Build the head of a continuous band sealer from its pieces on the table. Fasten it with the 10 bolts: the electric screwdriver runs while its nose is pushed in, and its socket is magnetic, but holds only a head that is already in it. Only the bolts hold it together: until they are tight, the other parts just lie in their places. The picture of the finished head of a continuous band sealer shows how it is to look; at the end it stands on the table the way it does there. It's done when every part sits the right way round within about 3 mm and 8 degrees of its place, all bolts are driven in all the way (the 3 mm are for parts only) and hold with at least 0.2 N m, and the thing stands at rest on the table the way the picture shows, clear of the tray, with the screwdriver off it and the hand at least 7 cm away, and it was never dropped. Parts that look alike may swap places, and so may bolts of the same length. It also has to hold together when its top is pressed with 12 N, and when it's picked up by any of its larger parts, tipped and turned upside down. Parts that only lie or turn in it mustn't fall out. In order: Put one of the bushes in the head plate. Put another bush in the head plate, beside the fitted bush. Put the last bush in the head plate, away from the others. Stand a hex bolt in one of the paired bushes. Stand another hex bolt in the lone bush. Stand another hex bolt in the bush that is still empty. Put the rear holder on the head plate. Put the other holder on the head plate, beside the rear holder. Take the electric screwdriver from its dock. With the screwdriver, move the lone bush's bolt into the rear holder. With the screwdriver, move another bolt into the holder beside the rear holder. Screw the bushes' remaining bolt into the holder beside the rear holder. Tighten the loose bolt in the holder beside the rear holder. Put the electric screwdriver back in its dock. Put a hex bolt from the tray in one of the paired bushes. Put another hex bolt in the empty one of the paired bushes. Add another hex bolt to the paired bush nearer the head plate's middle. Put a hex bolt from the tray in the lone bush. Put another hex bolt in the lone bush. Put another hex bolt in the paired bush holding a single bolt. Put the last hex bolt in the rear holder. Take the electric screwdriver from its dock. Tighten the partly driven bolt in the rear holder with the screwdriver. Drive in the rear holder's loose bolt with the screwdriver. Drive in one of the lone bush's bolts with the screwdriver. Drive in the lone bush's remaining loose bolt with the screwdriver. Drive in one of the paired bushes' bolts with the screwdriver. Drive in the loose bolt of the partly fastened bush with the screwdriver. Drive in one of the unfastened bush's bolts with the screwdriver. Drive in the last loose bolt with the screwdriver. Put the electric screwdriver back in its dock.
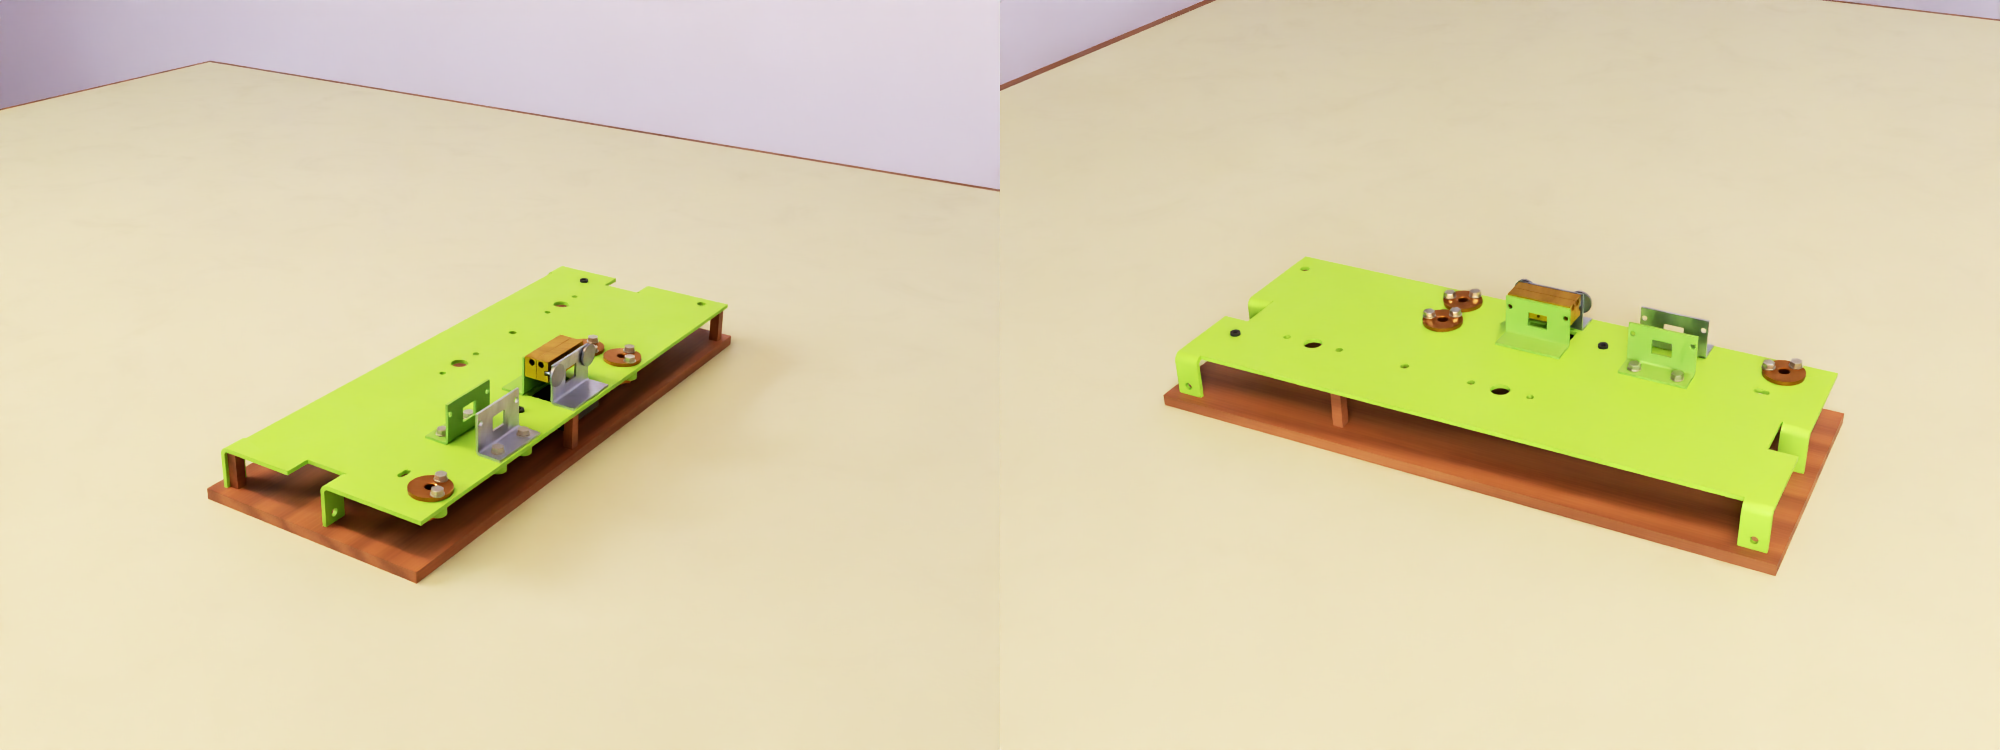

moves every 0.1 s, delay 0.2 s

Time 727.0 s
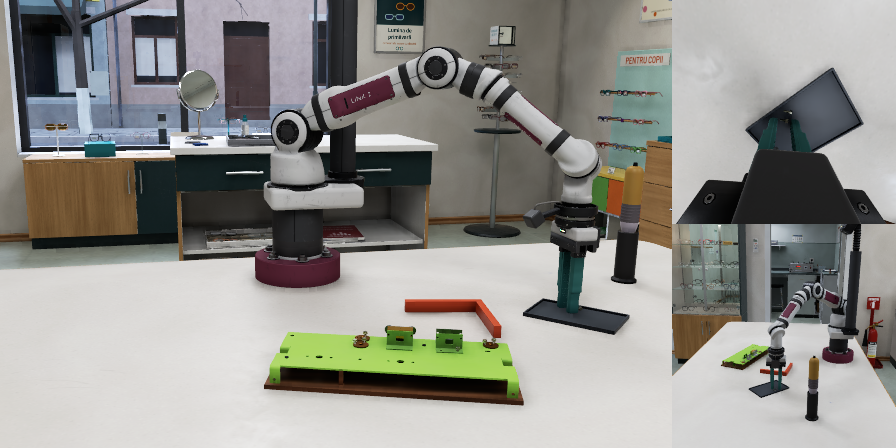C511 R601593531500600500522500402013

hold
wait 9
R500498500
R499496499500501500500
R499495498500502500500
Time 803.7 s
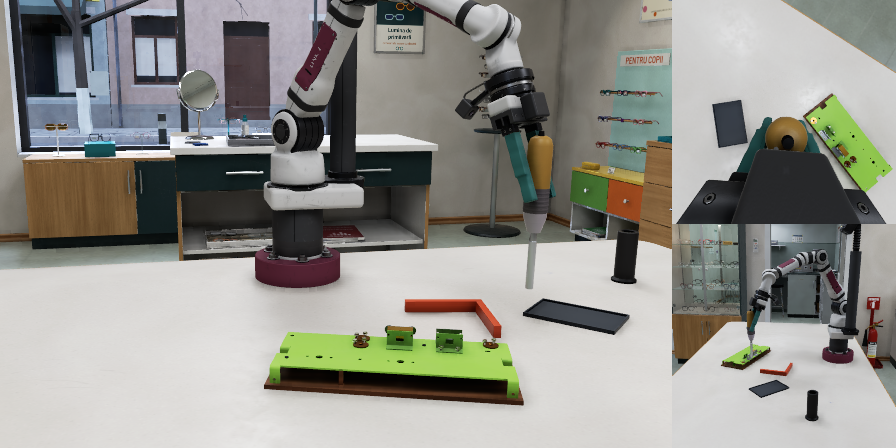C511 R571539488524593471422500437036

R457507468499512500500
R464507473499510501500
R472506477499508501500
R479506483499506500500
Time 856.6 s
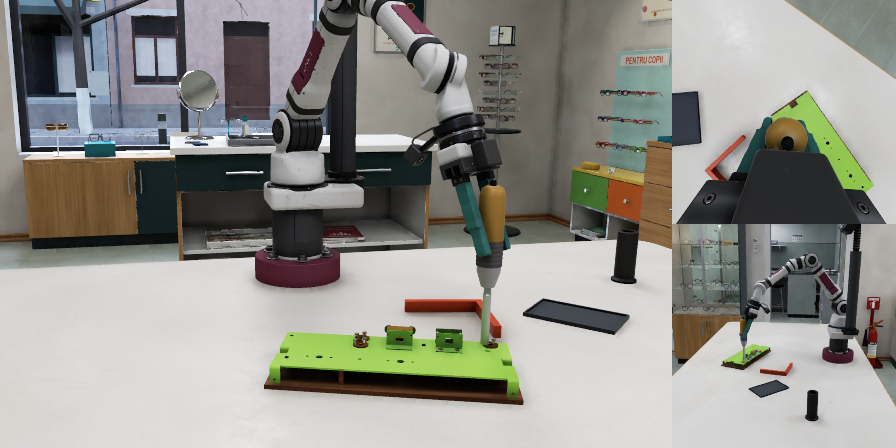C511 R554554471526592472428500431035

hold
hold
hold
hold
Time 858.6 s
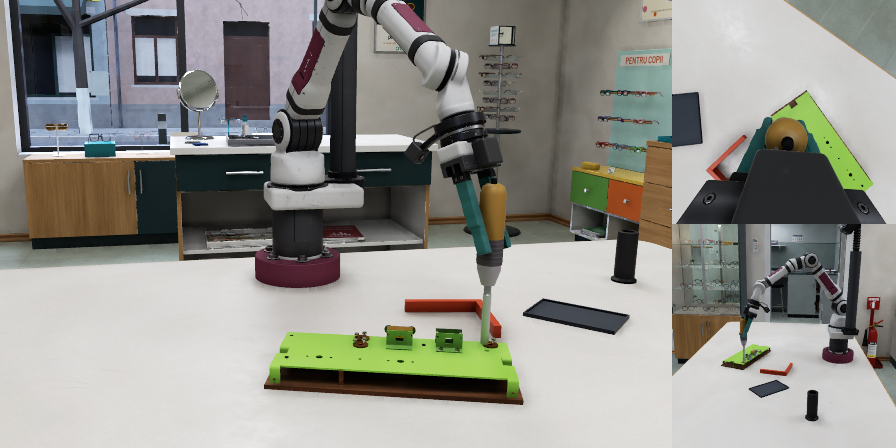C511 R554552471525593473427500432035

R509496500
R507499500
R505500500
R503500500
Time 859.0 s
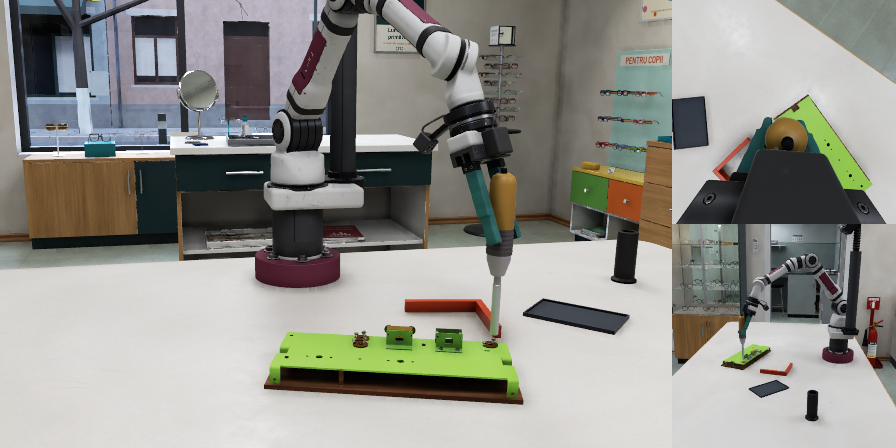C511 R558550471526592472427500432035

R502500500
R501500500
hold
hold
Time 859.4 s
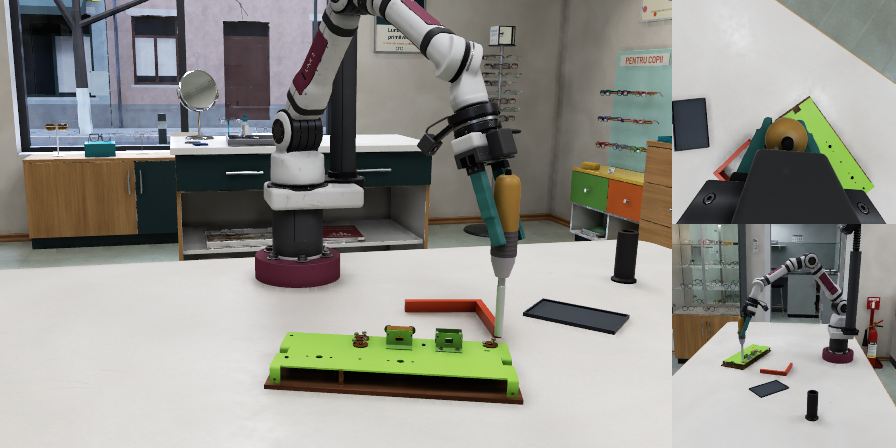C511 R559550471526592472427500432035

hold
hold
hold
hold
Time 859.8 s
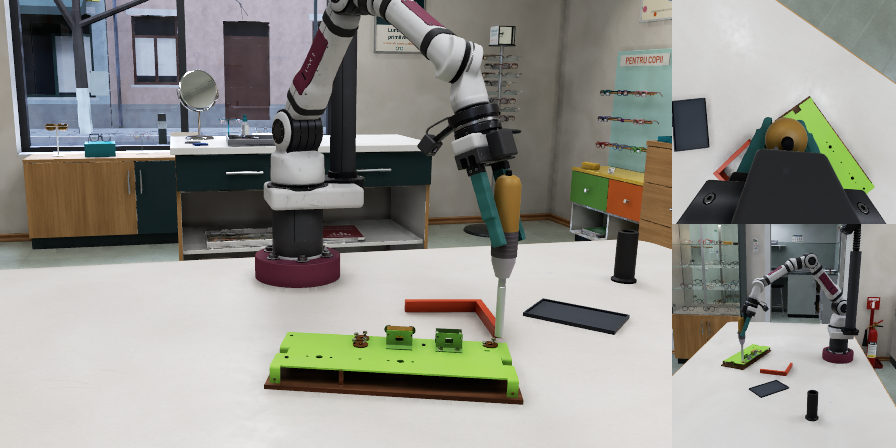C511 R559550471526592472427500432035

hold
hold
hold
hold
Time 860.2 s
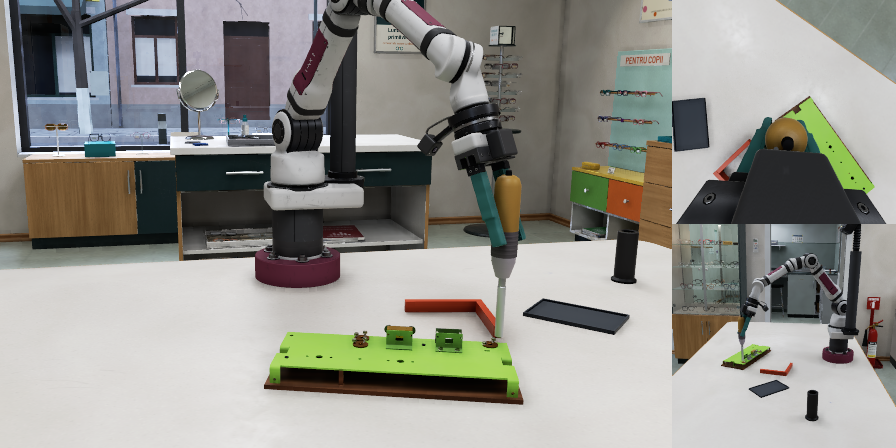C511 R559550471526592472427500432035

hold
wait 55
R499499501
R498500503
R497500504
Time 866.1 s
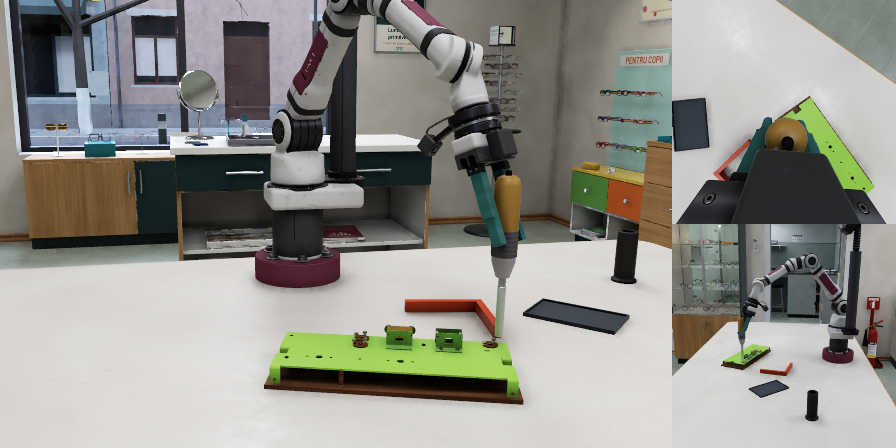C511 R559550471526592472427500432035

R496500504
R497501503
hold
R500502501
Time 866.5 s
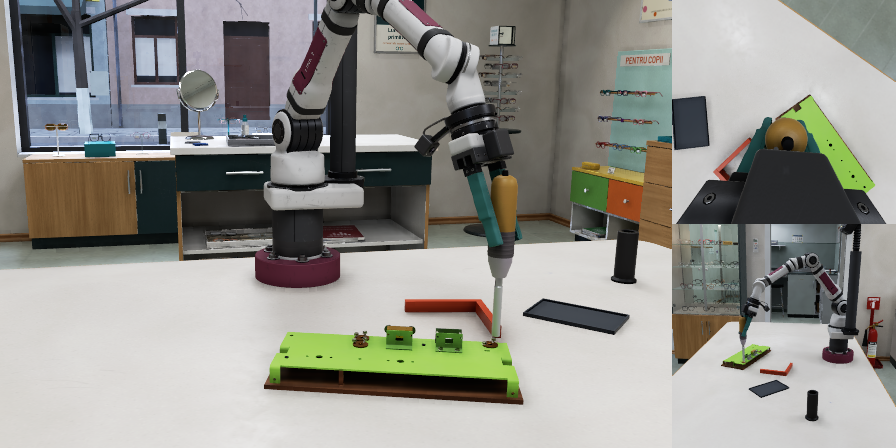C511 R557551473526592472427500432035

R500502500
R500503500
R499503500
R499503500
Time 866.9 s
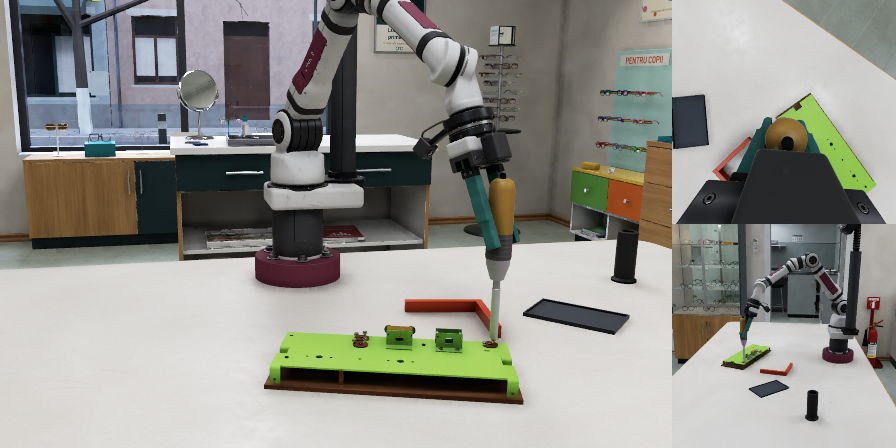C511 R557552473526592472427500432035

R500503500
hold
R500503500
R500503500
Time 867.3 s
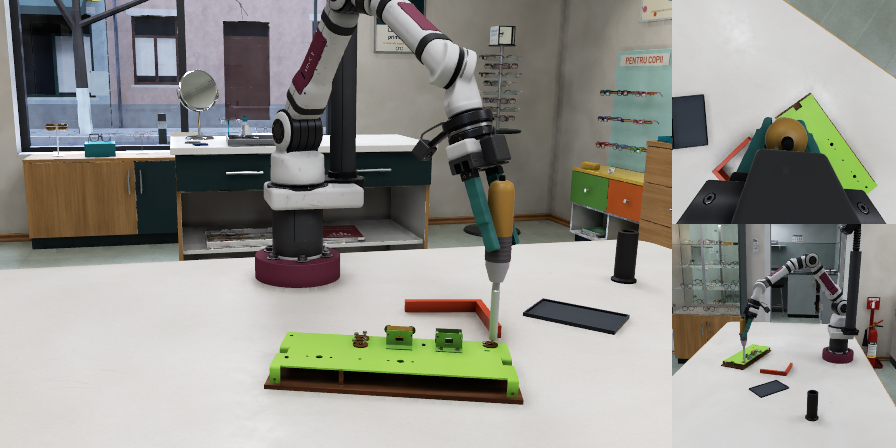C511 R557553473526592472427500432035

R500504500
hold
hold
R500503500
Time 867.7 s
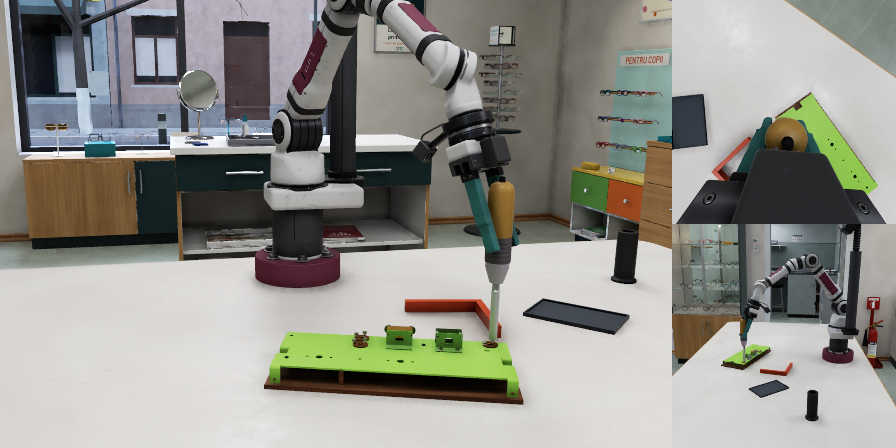C511 R557553473526592472427500432035

hold
R500504500
hold
hold
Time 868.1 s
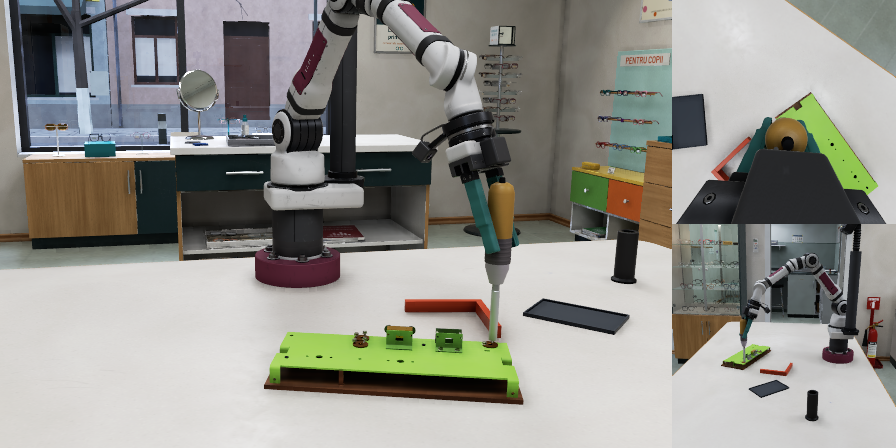C511 R557553473526592472427500432035

hold
hold
hold
hold
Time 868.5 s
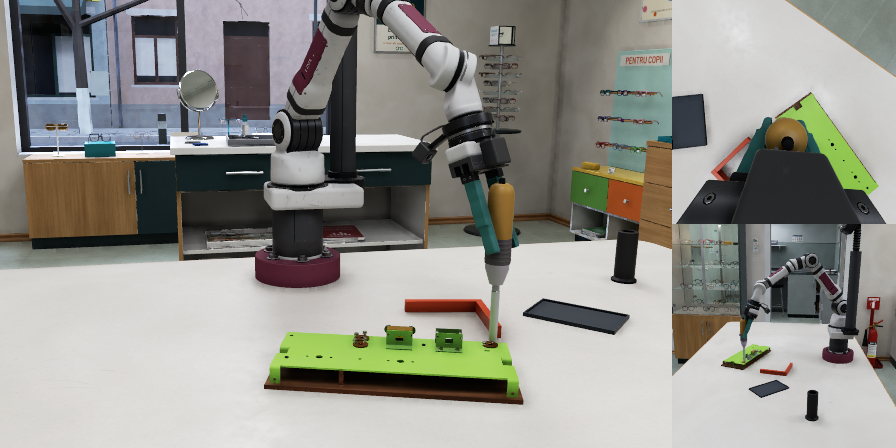C511 R557553473526592472427500432035

hold
hold
hold
hold
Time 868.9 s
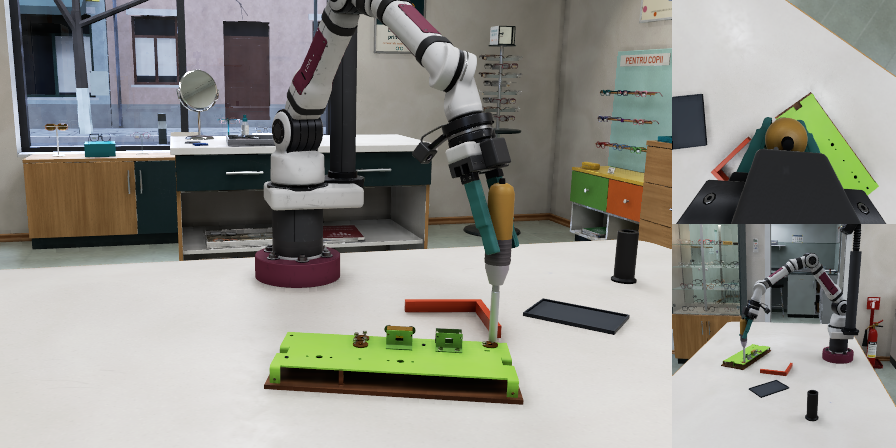C511 R557553473526592472427500432035

hold
hold
hold
hold
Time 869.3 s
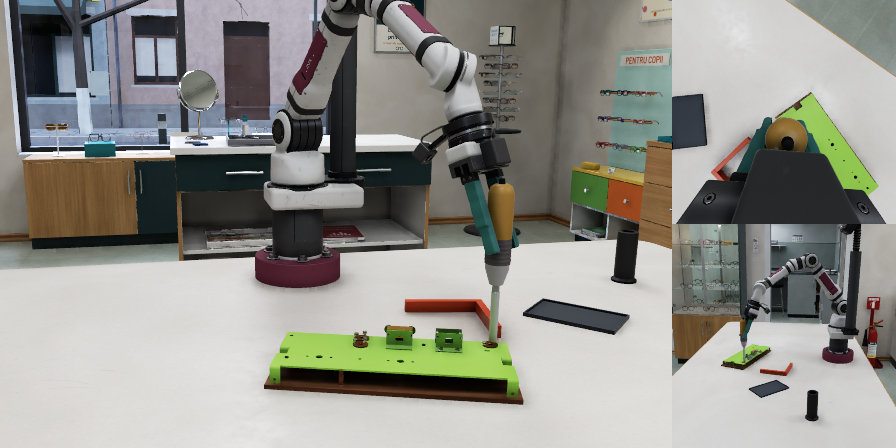C511 R557553473526592472427500432035

hold
hold
hold
hold
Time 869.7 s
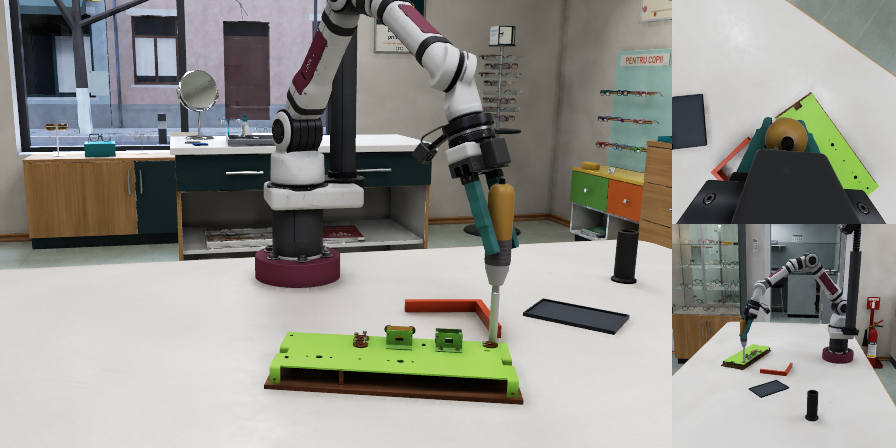C511 R557554473526592472427500432035

hold
hold
R500503501
hold
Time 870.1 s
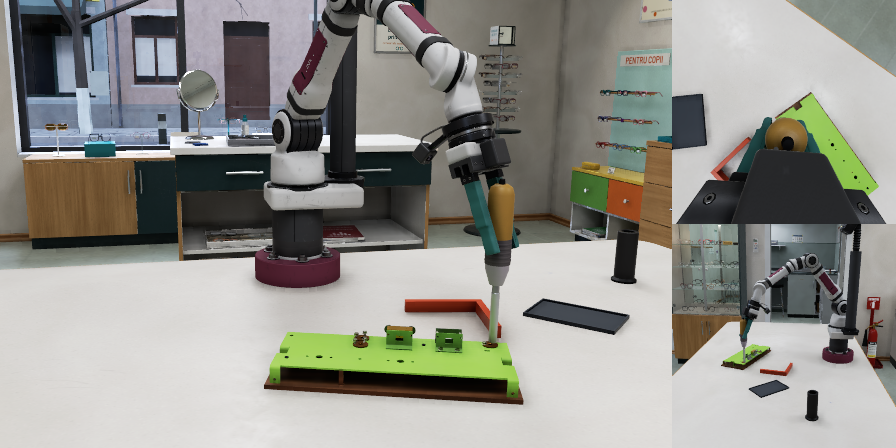C511 R557554473526592472427500432035

hold
R500503500
R500504500
hold
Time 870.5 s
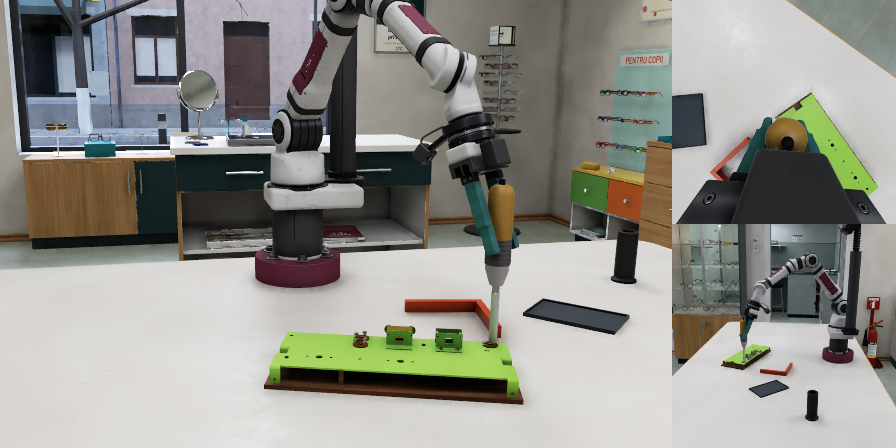C511 R557554473526592472428500431035

hold
hold
hold
hold
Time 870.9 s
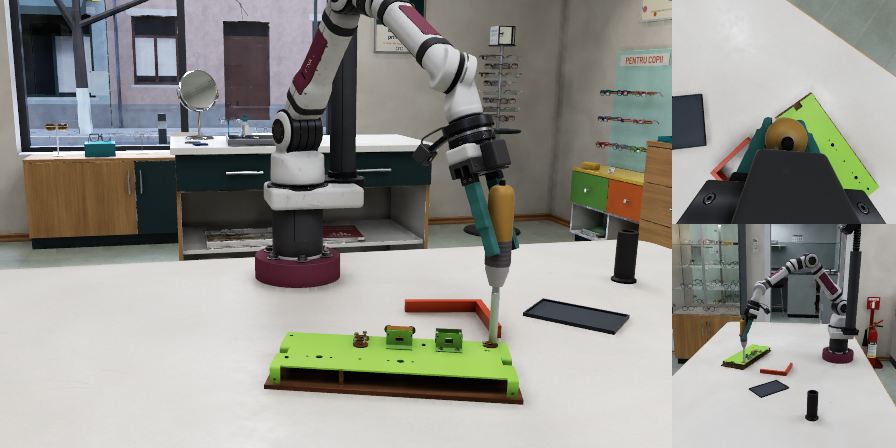C511 R557554473526592472427500432035

hold
hold
hold
hold
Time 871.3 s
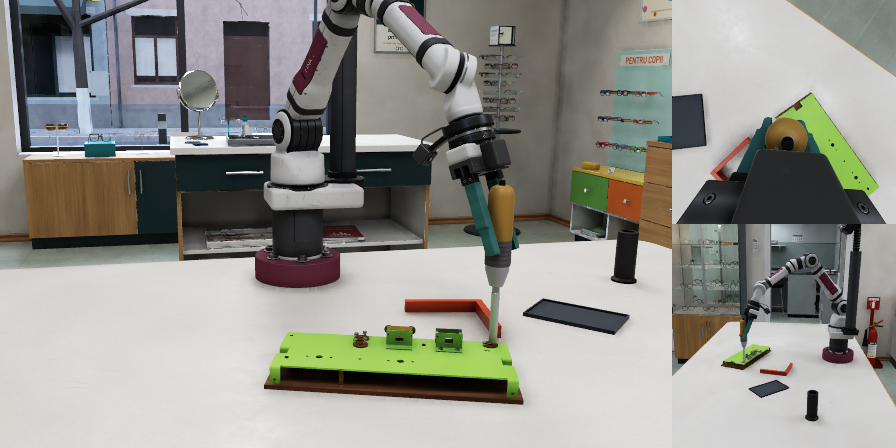C511 R557554473526592472427500432035

hold
hold
hold
hold
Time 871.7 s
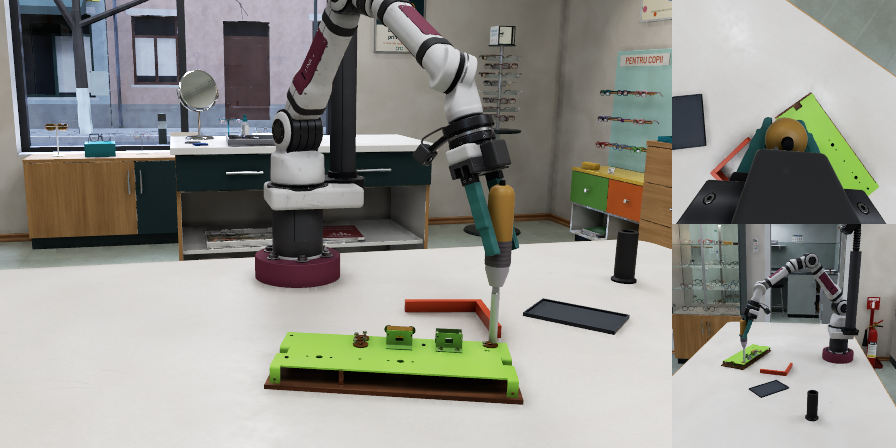C511 R557554473526592472427500432035

hold
hold
hold
hold
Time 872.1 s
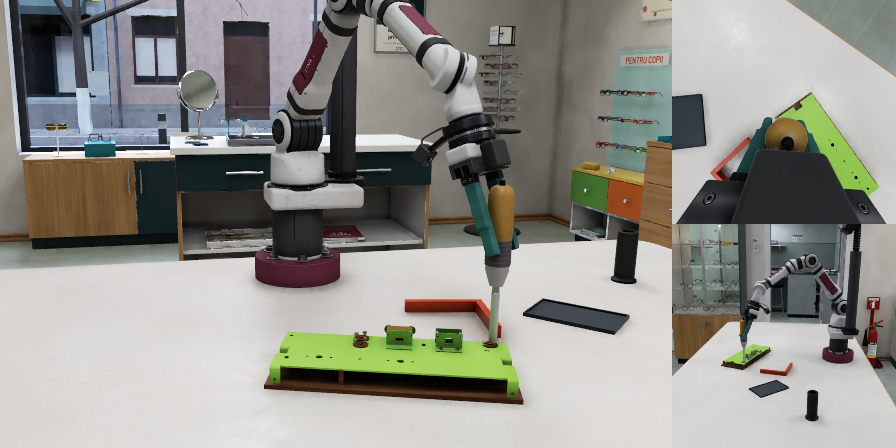C511 R557554473526592472427500432035

hold
hold
hold
hold
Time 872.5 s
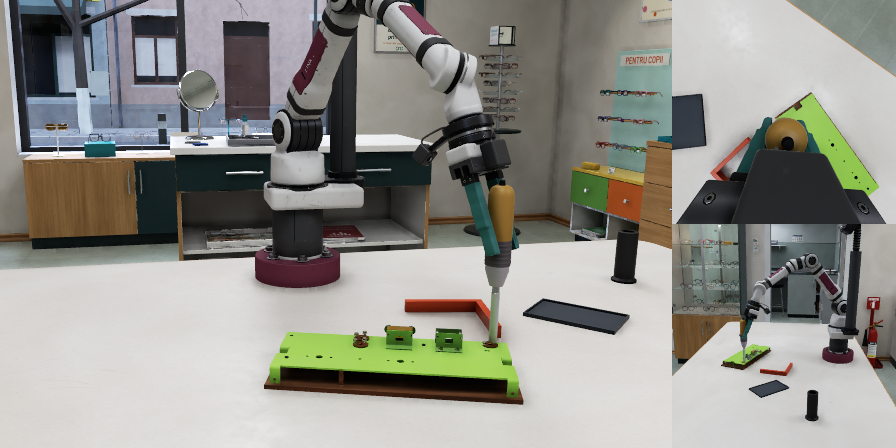C511 R557554473526592472427500432035

hold
R501502501
R501501500
R500498500
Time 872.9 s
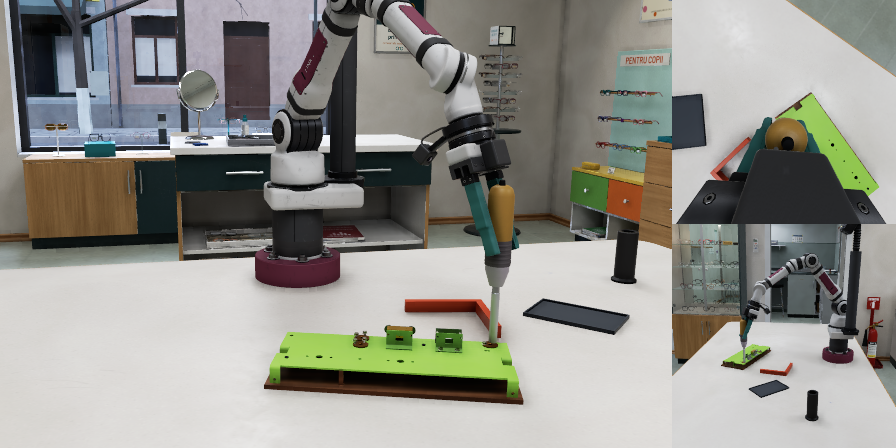C511 R557554473526592472427500432035

R500496500
R499492500
R497486500
R488480500499500499500
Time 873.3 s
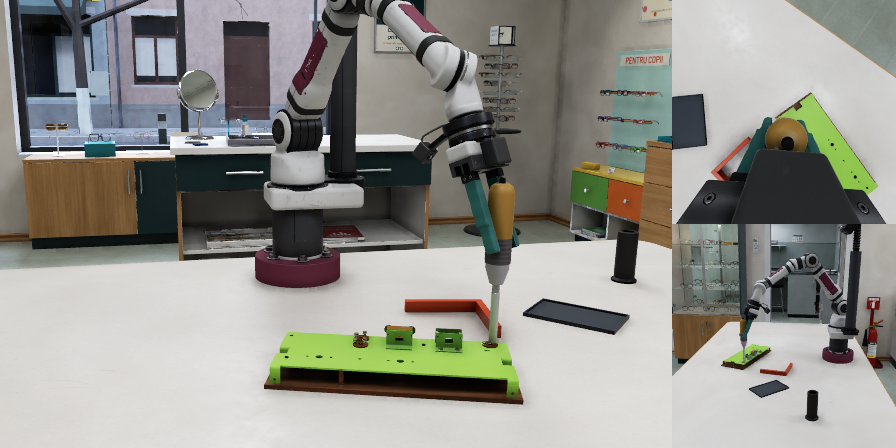C511 R557553473526592472427500432035

R478476500497499499500
R467474501497499499500
R458475501497499499500
R452481502497500500500
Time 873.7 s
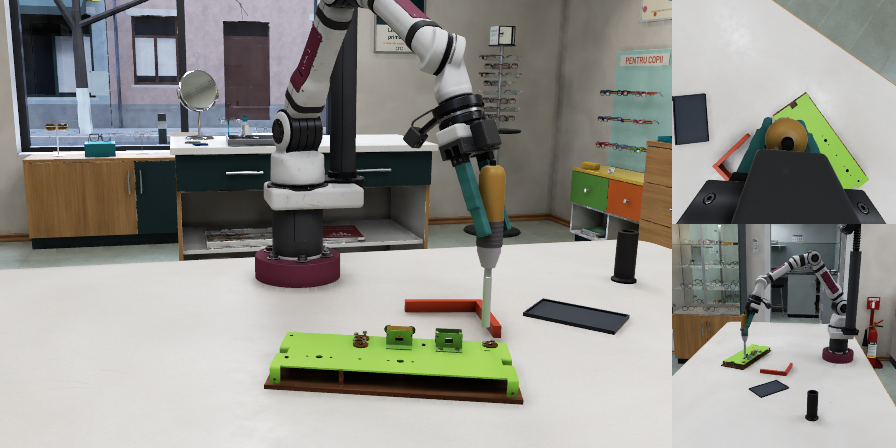C511 R551545473528591470427499431035

R450489503
R450499504501501502500
R452508505
R461514505503501502500
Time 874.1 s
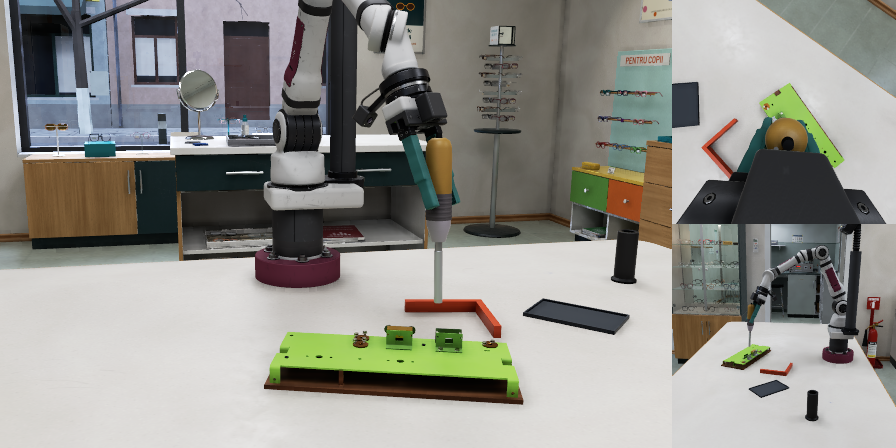C511 R531538474529590467428498431035

R472516504504501502500
R482515503
R490513503
R495510502501500500500
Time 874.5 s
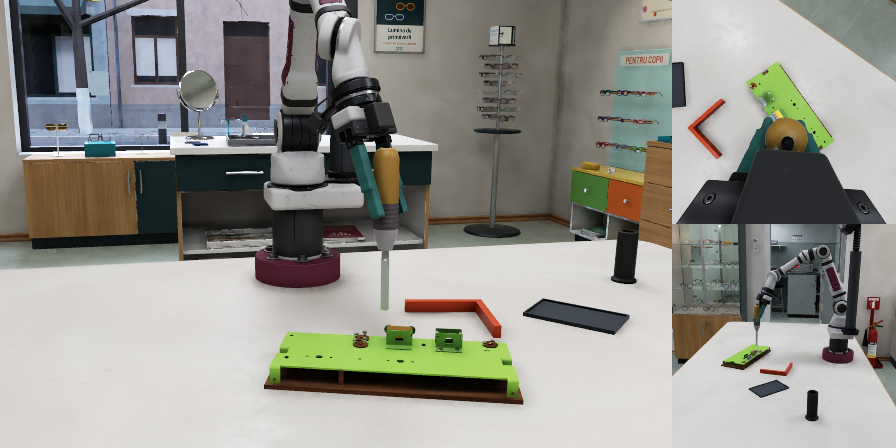C511 R517544476527592471427500432035

R496509501
R497507500
R498505500
R499503500
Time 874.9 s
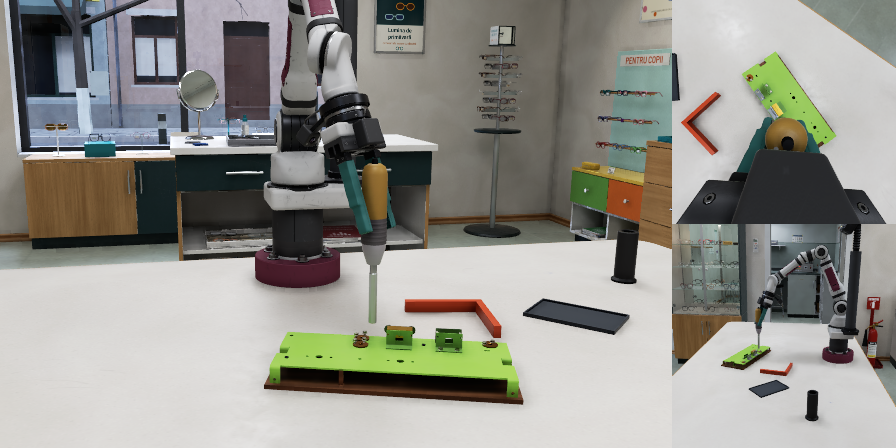C511 R515548476527592472427500432035

R499503500
hold
R499501500
hold
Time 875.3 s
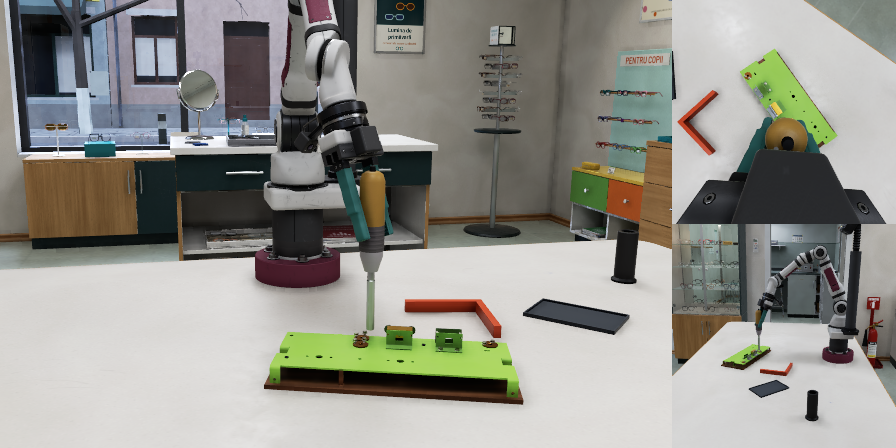C511 R514551476527592472427500432035

hold
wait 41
R500499501
R498498503
R497497504
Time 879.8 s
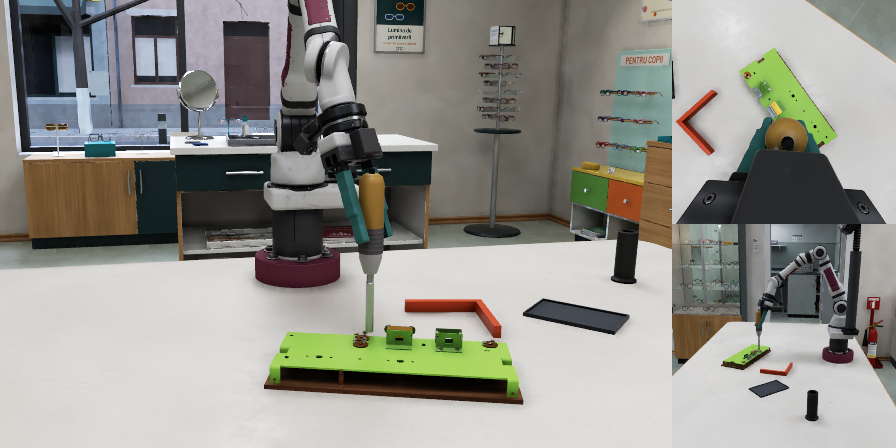C511 R514551476527592472427500432035

R496498505
R496500505
R498501504
R500502502
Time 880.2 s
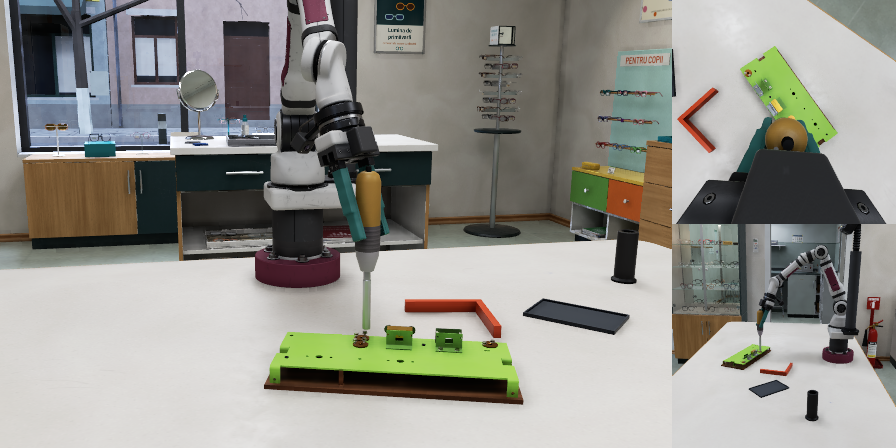C511 R513551478527592471427500432035

R500502500
R500502500
R500502500
R500502500
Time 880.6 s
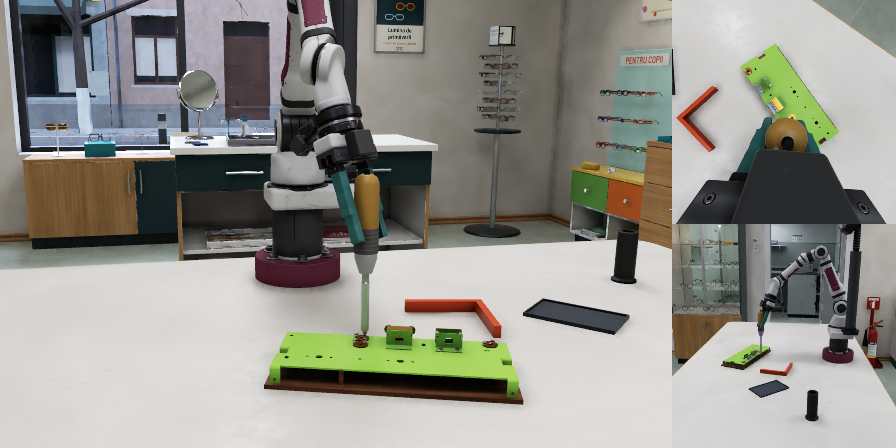C511 R513552479527592472427500432035

R500502500
R500502500
R500503500501500501500
R500503500
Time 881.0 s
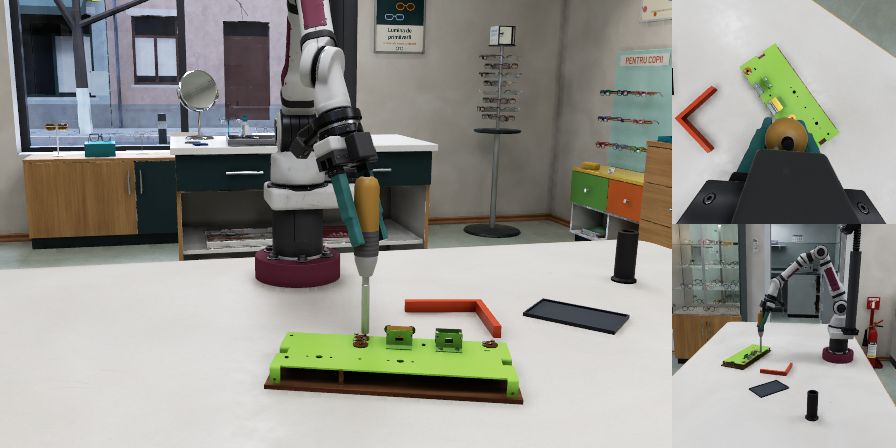C511 R513552478527592471427500432035

R500503501
R500504501
hold
R500504500
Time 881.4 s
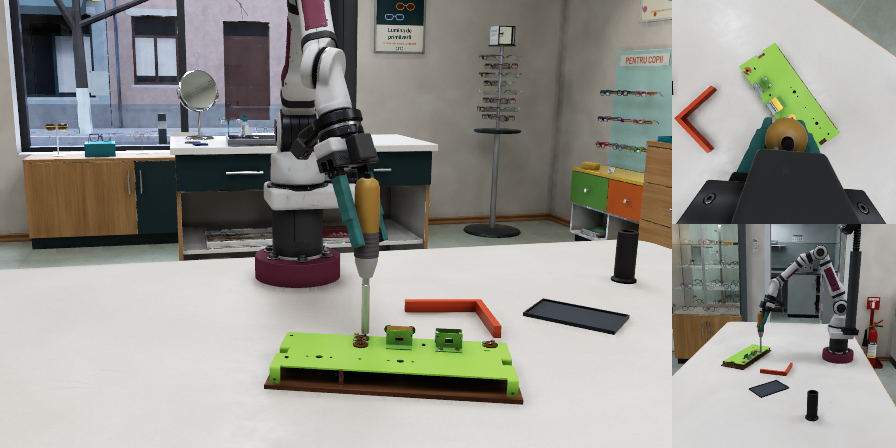C511 R513553478527592472427500432035

hold
hold
hold
hold
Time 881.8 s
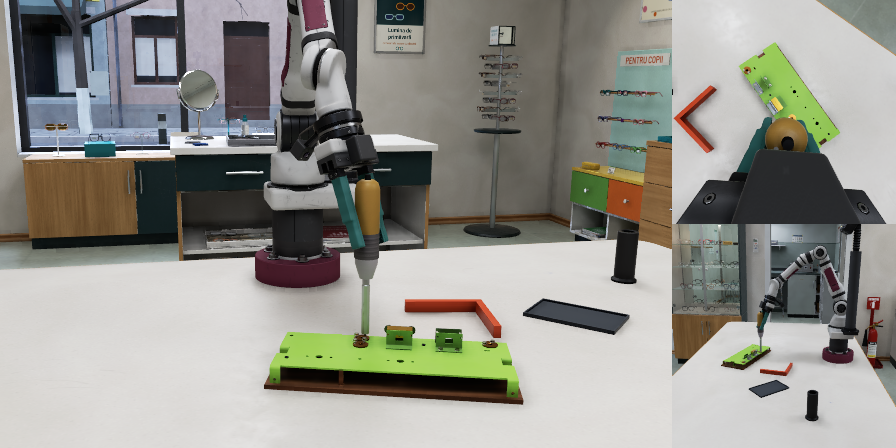C511 R513553478527592472427500432035

hold
hold
hold
hold
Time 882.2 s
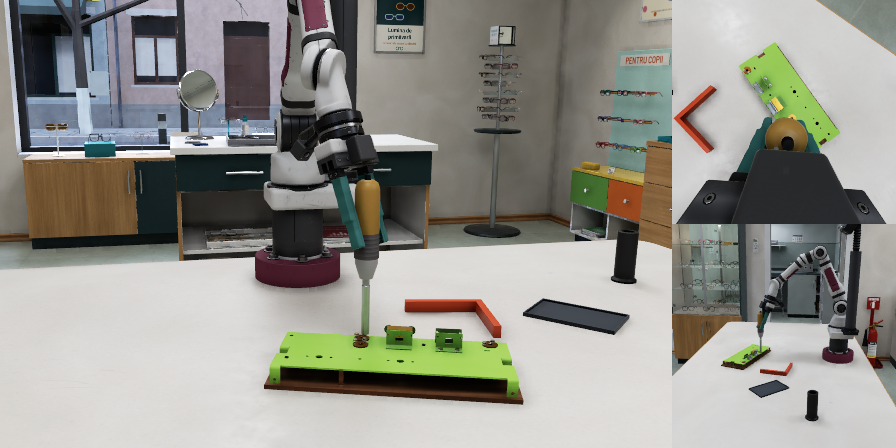C511 R513553478527592472427500432035

hold
R499503500
R499504500
hold
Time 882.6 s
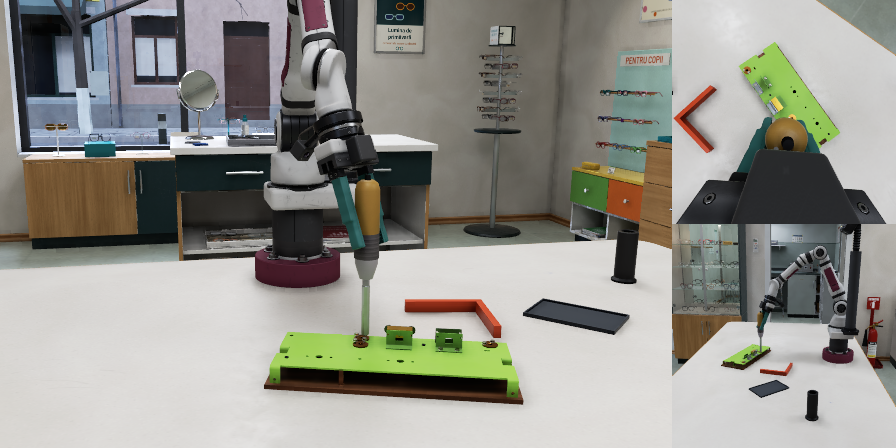C511 R513553478527592472427500432035

R500504501
hold
hold
hold
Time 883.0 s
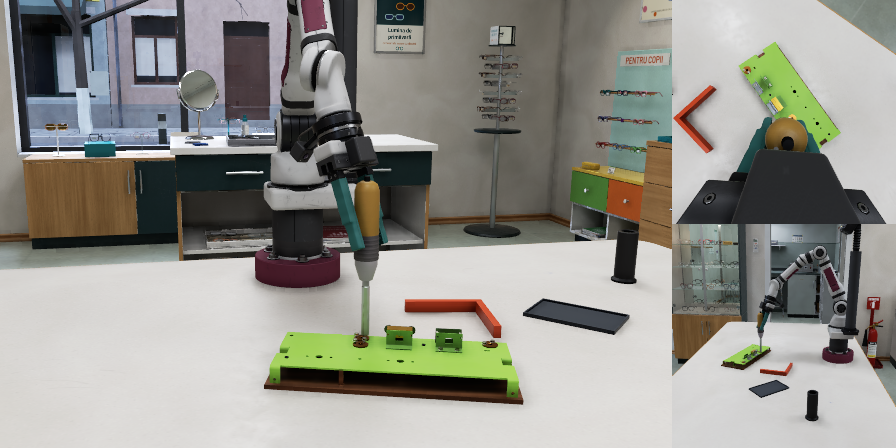C511 R513554478527592472427500432035

hold
R499503500
hold
hold
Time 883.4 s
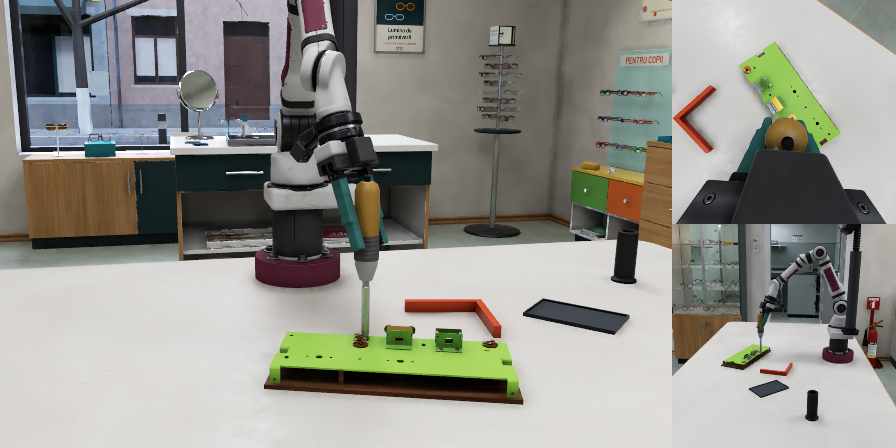C511 R513554478527592472427500432035

hold
hold
hold
R499503500
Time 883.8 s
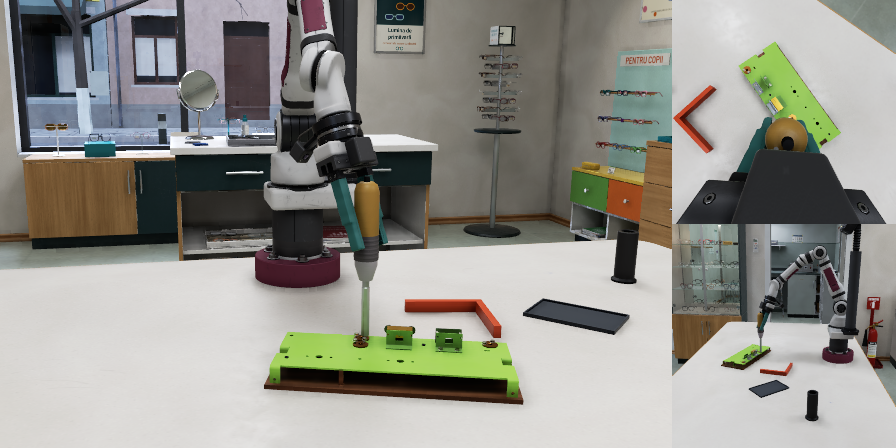C511 R513554478527592472427500431035

hold
hold
hold
hold
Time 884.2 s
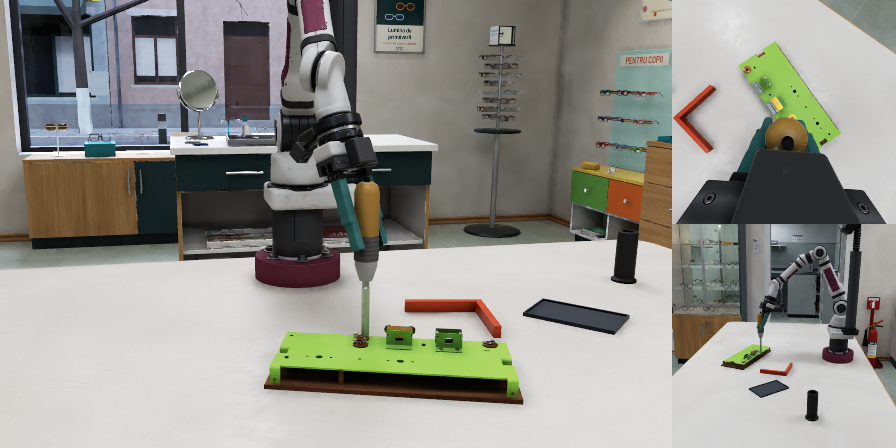C511 R513554478527592472427501432035

hold
hold
hold
hold
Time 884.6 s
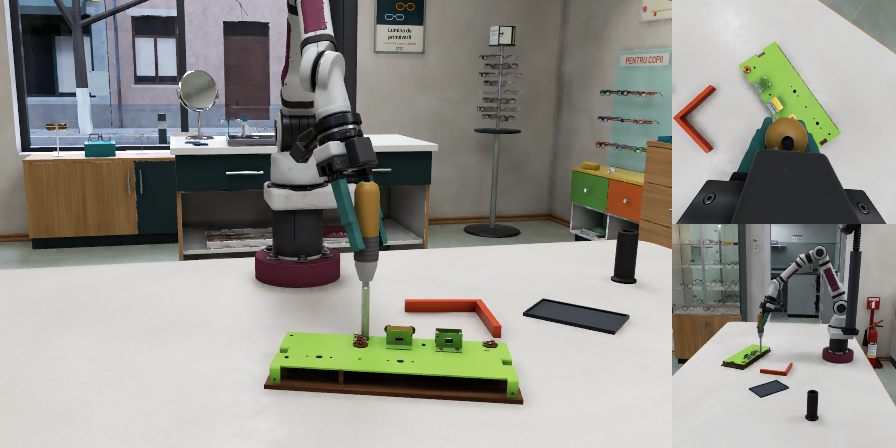C511 R513554478527592472427501432035

R500501500
R500500501
R499499501
R499497500
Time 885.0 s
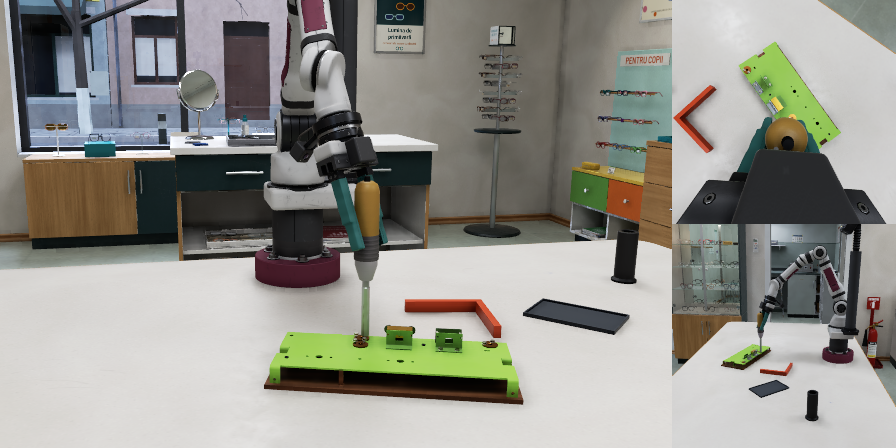C511 R513554478527592472427500432035

R498493499
R498488498
R496489495
R497494493
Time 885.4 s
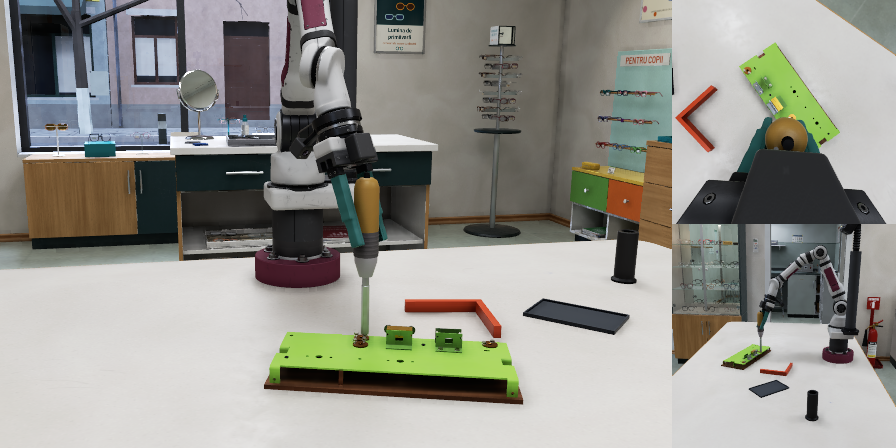C511 R512551478526592472427500432035

R497497494
R497499496
R498500497
R499501498
